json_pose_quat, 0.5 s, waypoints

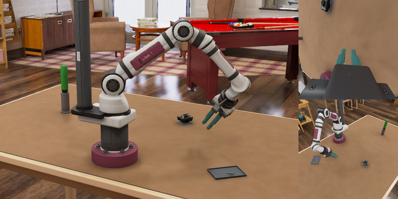R 267 -257 98, 25 57 -78, -15 -77 -61, 16. Camera -1351 -843 701, 85 44 -28, 46 -89 1
{"arm": {"position": [0.267, -0.257, 0.098], "rotation": [0.316, -0.937, 0.111, -0.094], "gripper": 0.016}}

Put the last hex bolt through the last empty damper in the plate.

{"arm": {"position": [0.208, -0.309, 0.094], "rotation": [0.190, -0.965, -0.146, -0.103]}}
